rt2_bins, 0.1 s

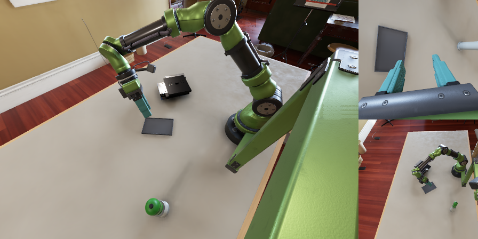R 330 282 161, -50 4 -87, -74 49 45, 56. Camera 28 444 537, 38 -45 -81, -76 -65 0

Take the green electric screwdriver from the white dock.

0 120 142 129 119 133 119 104
